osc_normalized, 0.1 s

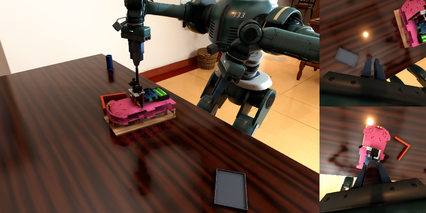R 501 -125 291, 1 0 -100, 34 -94 0, 31. L 444 247 259, 27 -22 -94, -64 -77 0, 9. Base. Camera 1024 696 634, -53 -68 -51, -79 62 0

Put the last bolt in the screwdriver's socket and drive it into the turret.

[0.000, 0.000, -0.006, 0.000, 0.000, 0.000, 1.00, 0.000, 0.000, 0.000, 0.000, 0.000, 0.000, 0.82, 0.000, 0.000, 0.000]
